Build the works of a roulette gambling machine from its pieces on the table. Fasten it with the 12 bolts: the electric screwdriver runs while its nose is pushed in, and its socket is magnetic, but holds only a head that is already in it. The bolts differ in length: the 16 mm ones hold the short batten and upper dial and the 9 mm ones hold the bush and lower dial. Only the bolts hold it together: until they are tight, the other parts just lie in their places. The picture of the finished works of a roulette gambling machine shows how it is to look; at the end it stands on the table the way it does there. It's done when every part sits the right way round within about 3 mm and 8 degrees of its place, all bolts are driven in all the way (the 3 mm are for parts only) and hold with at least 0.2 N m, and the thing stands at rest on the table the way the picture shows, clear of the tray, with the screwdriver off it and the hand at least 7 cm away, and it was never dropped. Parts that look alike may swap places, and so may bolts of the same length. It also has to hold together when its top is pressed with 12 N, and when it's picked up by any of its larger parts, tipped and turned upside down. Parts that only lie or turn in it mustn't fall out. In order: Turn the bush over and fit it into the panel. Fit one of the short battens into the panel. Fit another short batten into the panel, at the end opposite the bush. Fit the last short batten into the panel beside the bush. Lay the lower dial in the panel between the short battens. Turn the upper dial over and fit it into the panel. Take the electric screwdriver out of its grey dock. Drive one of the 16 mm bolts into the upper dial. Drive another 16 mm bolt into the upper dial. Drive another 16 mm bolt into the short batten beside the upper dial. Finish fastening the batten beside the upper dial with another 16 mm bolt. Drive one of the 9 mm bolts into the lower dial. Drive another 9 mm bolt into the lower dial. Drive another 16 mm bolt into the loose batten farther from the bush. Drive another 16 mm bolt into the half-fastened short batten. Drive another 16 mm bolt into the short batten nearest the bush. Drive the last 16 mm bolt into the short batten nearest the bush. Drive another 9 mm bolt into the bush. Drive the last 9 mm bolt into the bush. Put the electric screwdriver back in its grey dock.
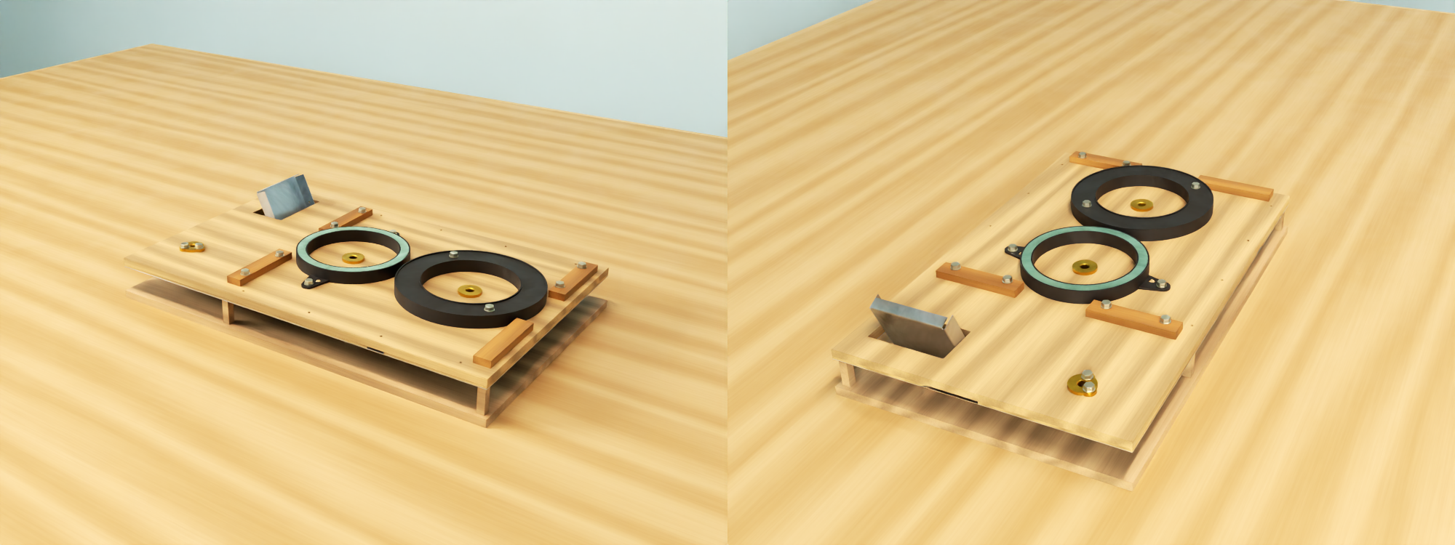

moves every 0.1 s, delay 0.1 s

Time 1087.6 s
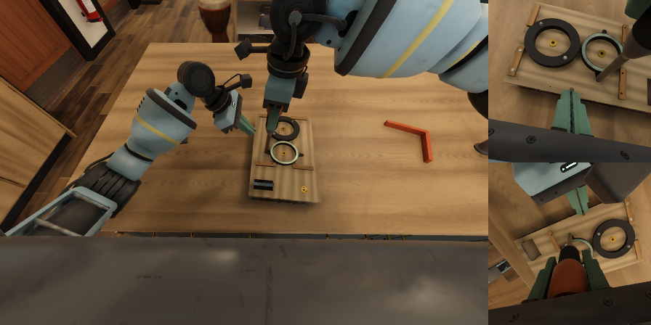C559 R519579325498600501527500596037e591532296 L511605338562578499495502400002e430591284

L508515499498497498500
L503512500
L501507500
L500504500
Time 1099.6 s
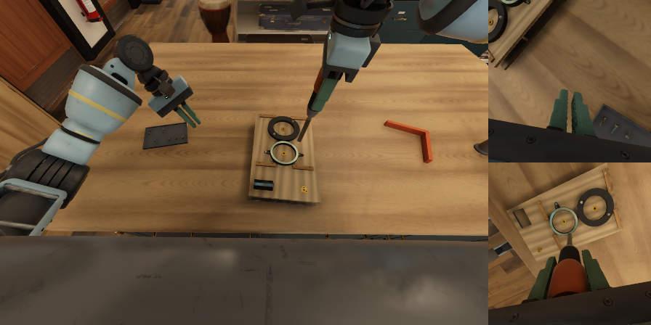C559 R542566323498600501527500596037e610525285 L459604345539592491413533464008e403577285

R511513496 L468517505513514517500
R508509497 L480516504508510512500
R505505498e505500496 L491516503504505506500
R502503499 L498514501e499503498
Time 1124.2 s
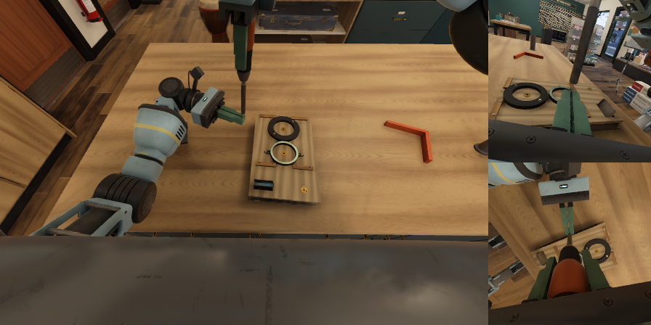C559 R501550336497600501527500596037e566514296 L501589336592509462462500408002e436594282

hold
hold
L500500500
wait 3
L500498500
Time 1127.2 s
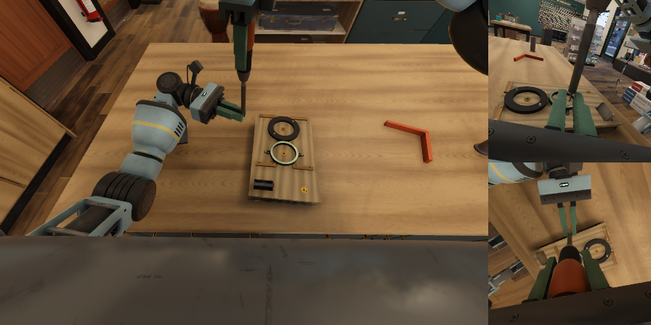C559 R501550336497600501527500596037e566514296 L501586336592509462462500408011e436593283

R500492498 L491499503
R501491498 L491501503501500501500
R504492495 L486504504506501504500
R507495491 L479507505511502508500
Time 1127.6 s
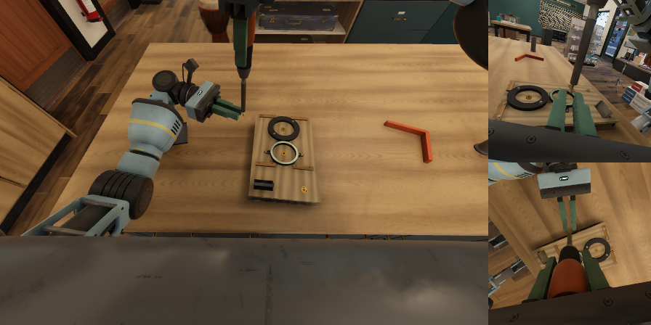C559 R501547336497600501527500596037e567512296 L497585338592510462462501408011e433592284

R510504487 L472511505518503512500e472487506
R512512484 L467515504523505516500
R514515484 L464518504525507519500e464482505
R516515484e524504498 L464519505527509520500
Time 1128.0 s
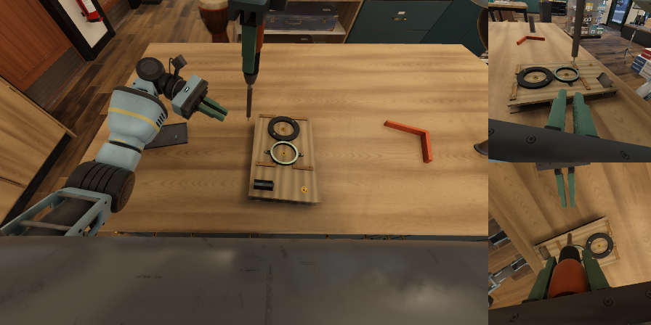C559 R506550330497600501527500596037e576515296 L484591340584540464454519413011e420585287

R518516483499500499500 L464519505526511520500e467479502
R518517481 L465518505524513521500
R517518482 L463517505523514522500
R517517484 L463515506522516522500e476479500
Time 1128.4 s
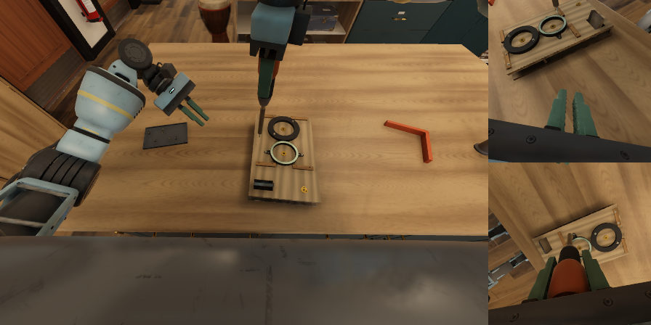C559 R514558322498600501527500596037e587518294 L469599342560575474432531434011e408578287

R516517484 L462516506520517523500
R513517485 L462516507518518524500
R511515488 L465516506516518523500
R508513491 L468515505513516522500
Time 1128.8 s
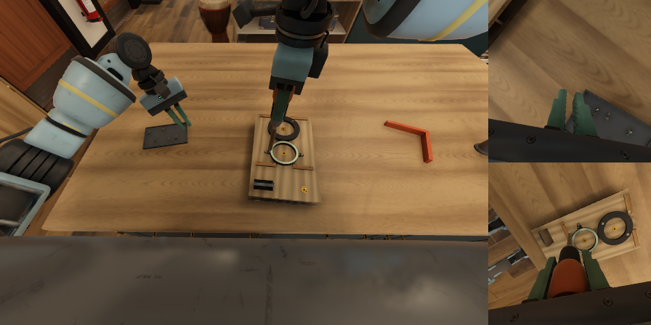C559 R520565315498600501527500596037e595522292 L452606345524596488409518463011e400571286

R505509494 L476515504509512517500
R504507496 L483516502506509511500
R503506498 L490516501503505506500
R501504499 L496514501e498501498
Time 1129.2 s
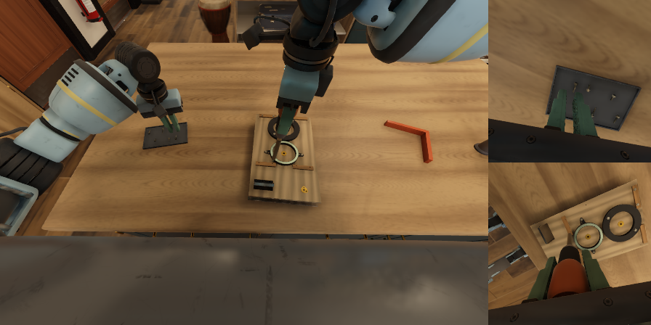C559 R523570313498600501527500596037e598524292 L442613346501600499402501481011e398571285

L500510501501500501500
L500505501
L501503499
hold
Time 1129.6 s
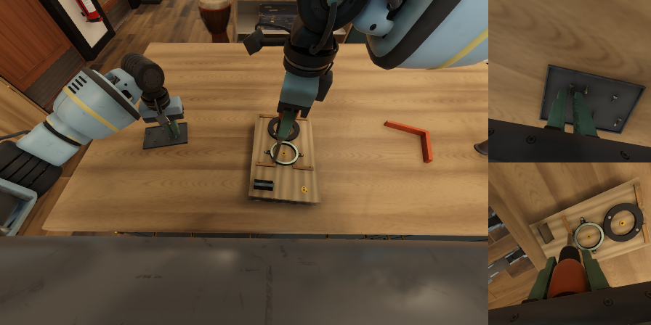C559 R523571313498600500527500596037e598524292 L442617347499600500402499482011e397571285

hold
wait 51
R500500501 L500501500
R500501502 L499503500499501500500
R500503502 L499506500
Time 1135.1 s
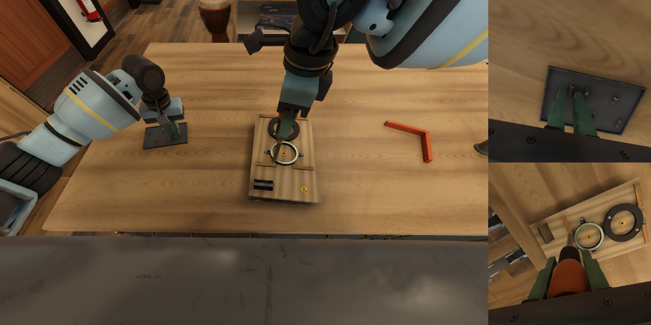C559 R523571313498600500527500596037e598525292 L442618347499600499402499482011e398572285

R500503502 L500507499500501499500
R500502501 L500505499
hold
R500500500
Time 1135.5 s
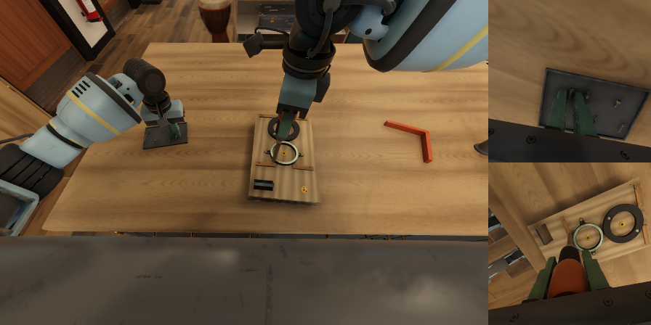C559 R523572314498600500527500596037e598525292 L442620346500600499401500483011e397572284

L500500500500500500489
hold
hold
hold
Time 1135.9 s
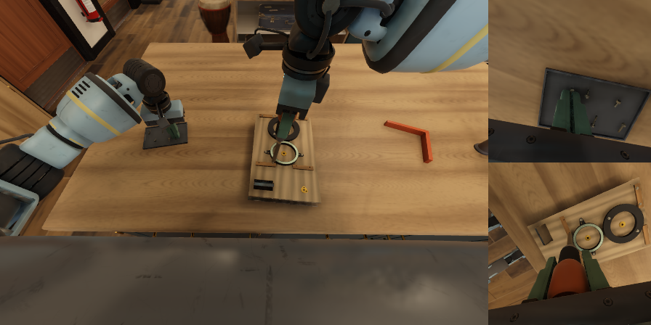C559 R523573314498600500527500596037e598525292 L442620347500600499401500483002e397572284

hold
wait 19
R499499500
hold
R499501500
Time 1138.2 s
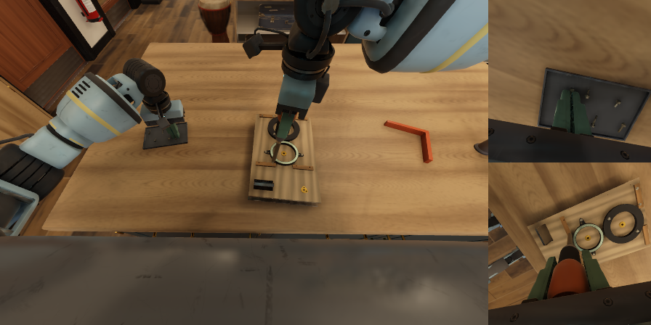C559 R522573314498600500527500596037e597525292 L442620347500600499401500483002e397572284

R500503500
R500503500
hold
hold
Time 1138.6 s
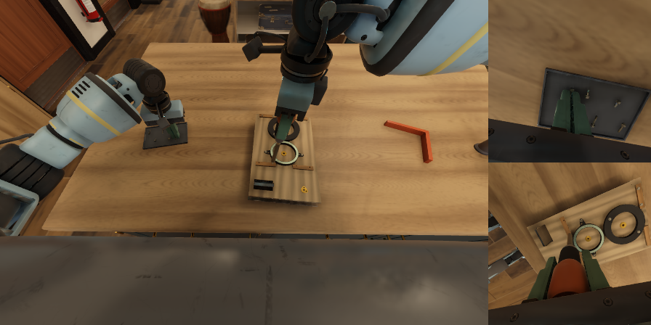C559 R522574314498600500527500596037e597526292 L442620347500600499401500483002e397572284

hold
hold
hold
R500501500
R500504500
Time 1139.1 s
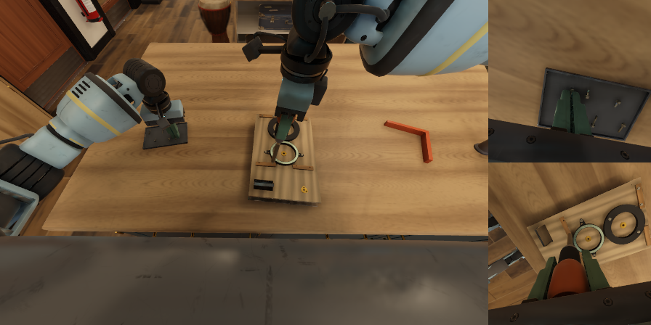C559 R522574314498600500527500596037e597526292 L442620347500600499401500483002e397572284

R500505500
R500504500
R500504500
R500505500
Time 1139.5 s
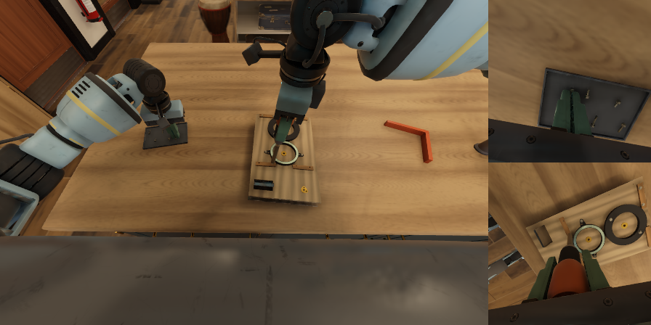C559 R522576314498600500527500596037e597527293 L442619346500600500401500483002e397572284

hold
R500504500
hold
hold
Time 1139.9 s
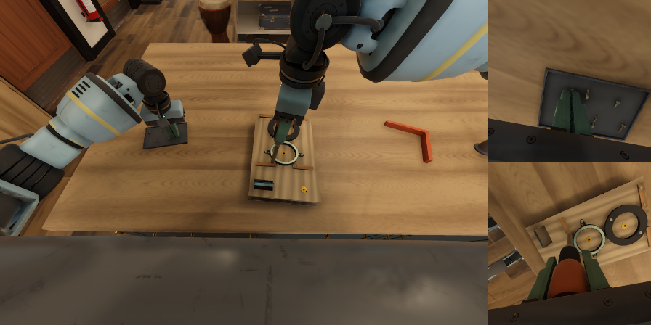C559 R522576314498600500527500596037e598528293 L442620347500600499401500483002e397573284

R500504500
hold
hold
hold
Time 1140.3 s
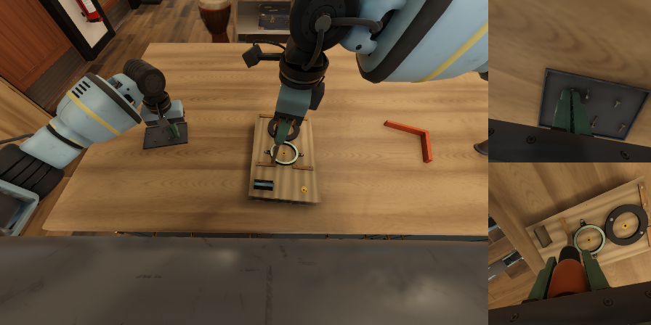C559 R522576314498600500527500596037e597528293 L442620347500600499401500483002e397573284

hold
hold
Re499524504
R500504500
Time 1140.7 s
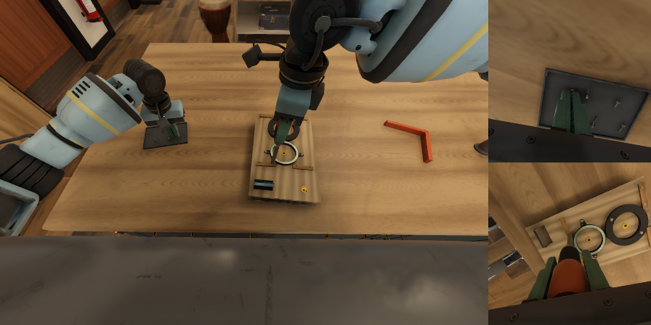C559 R522576314498600500527500596037e597531293 L442619347500600500401500483002e397573285

hold
L500498501
L499495500
L500491500
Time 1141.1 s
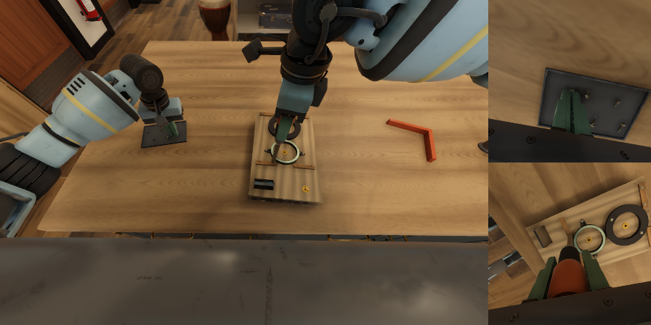C559 R520571315498600500526500597037e595528296 L439613347500600499402500482002e395568285

R500504501 L501490500
R500505501 L506489499500496498500
L514487497499491496500
R500504500 L526487494498485493500
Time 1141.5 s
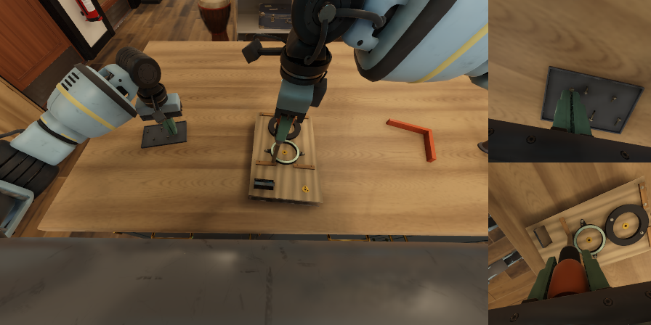C559 R520571315498600500526501597037e595528296 L442608347503600499403503476002e395567286

L539489490498479489500
R500504500 L548492487496474487500
R500505500 L553494486494471485500
L554495486493471485500e517517500
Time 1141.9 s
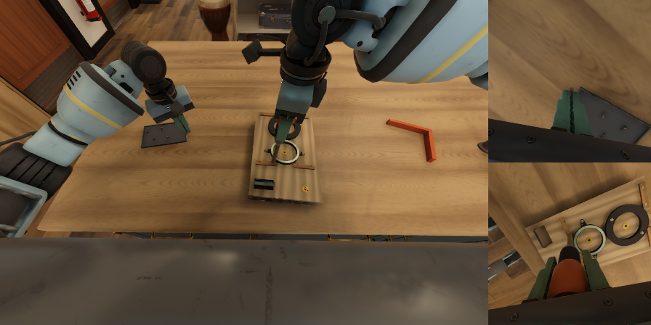C559 R520571315498600500526500597037e595528296 L459604342519598499417516446002e402573287

L555495486491471485500
L555493487489471485500
L556493488488471485500
L556493487486472485500
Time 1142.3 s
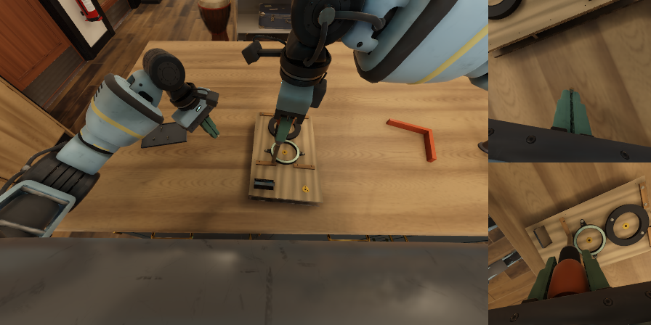C559 R520571315498600500526500597037e595528296 L486601336544590499458519411002e412581286

R500505501 L554493486485474485500
L547496487486477487500e522517493
L538503489488482489500
R500504500 L526509493491488492500
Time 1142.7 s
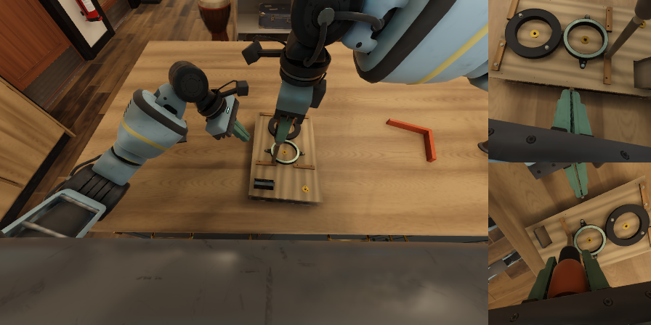C559 R520572315498600500526501597037e595528296 L505599331560580499491506401002e422589284

R500505500 L514513496495493496500
L505513499498497498500
L500510500
L499507501
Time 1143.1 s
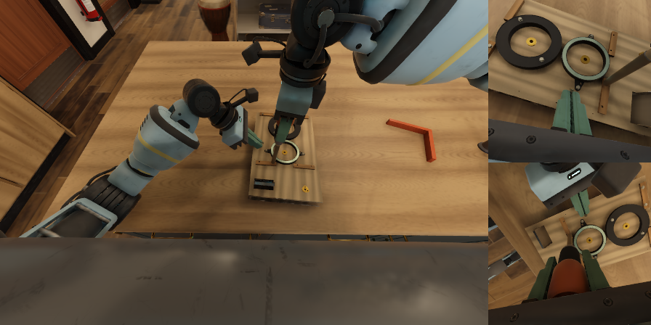C559 R520572315498600500526500597037e595528296 L511604330565576500500499400002e424593281

L499504501
L500504501
R500505501
hold
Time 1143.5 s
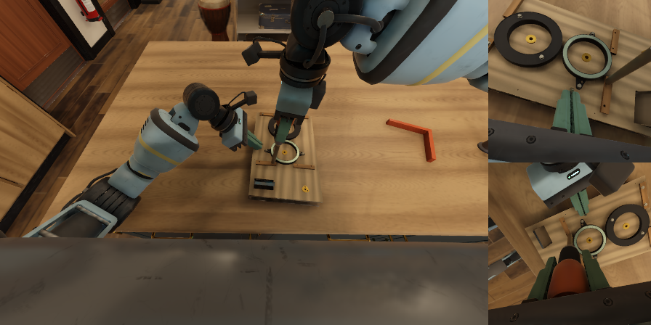C559 R520572315498600501526500597037e595528296 L510605330565576500500500400002e424593281

hold
hold
R500505500
hold
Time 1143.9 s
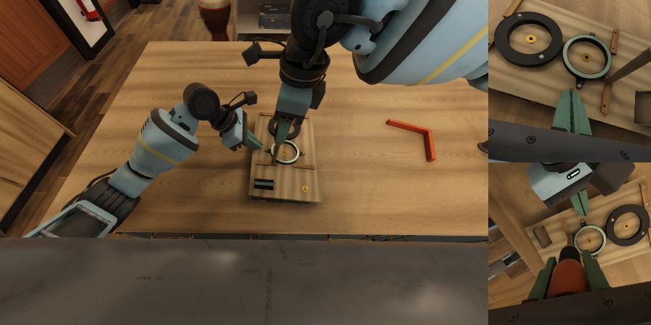C559 R520572315498600500526500597037e595528296 L511605330565576500500500400002e424593281

hold
hold
hold
R500505501
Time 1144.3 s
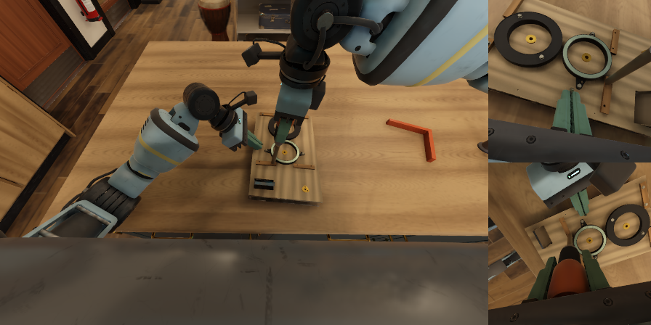C559 R520572315498600501526500597037e595528296 L511605330565576500500500400002e424593281

hold
hold
hold
hold
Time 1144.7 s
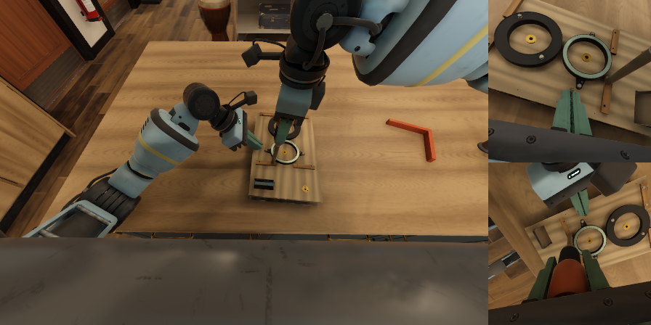C559 R520573315498600500525500597037e595529296 L511605330565576500500500400002e424593281

hold
R500505501
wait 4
R500501501
R500496501
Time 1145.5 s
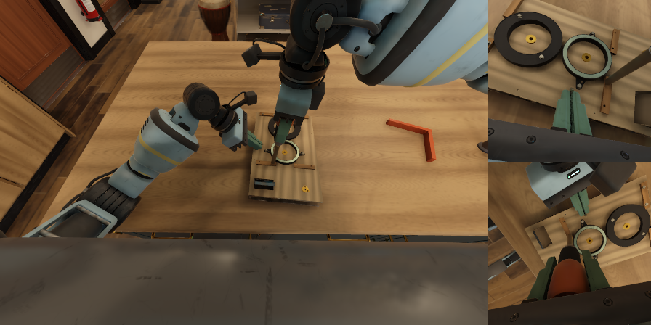C559 R520573316498600500526500597037e595528296 L511605330565576500500500400002e424593281

R500494501
R500492500
R500491500
hold
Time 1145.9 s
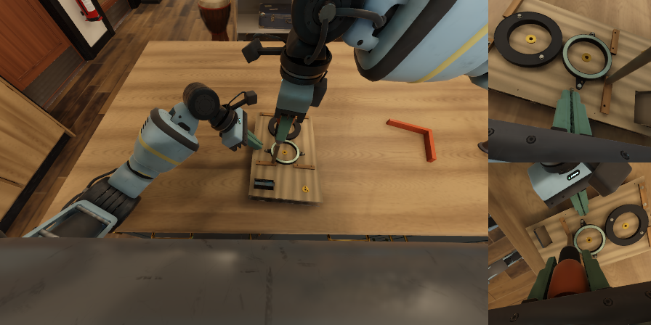C559 R520570315498600500526500597037e595527296 L511605330565576500500500400002e424593280

hold
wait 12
R500499501 L500503501
R500495501 L499499501
R498489503 L499496501
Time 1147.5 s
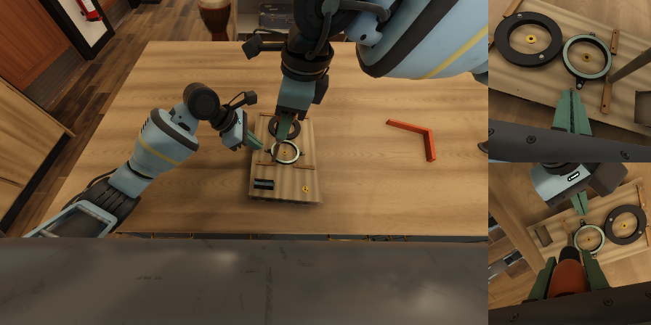C559 R520569315498600500526500597037e595527296 L511605330565576500500500400002e424593281

R492482507 L500492500
R485476513 L499489500500501498500
R478472520 L496486502498503494500
R473470525e466478506 L491484504497506488500
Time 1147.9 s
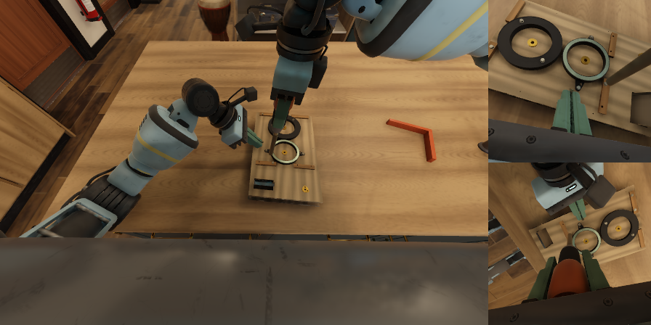C559 R515561320498600500526501597037e586522298 L510601330566575499499499400002e423592281

R470469526e462470502 L486484507496510481500
R468470526 L482484509494513476500
R469474527 L479484511493514472500
R473478525 L478481513494514470500
